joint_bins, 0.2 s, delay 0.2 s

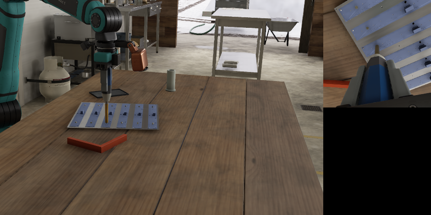R joints 44 13 91 0 76 -29, 584 -499 141, 0 0 -100, 25 97 0, 31. Base. Camera 712 -1942 502, 4 96 -29, 100 -3 3

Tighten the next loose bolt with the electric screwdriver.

128 128 128 128 128 128 0 128 128 128
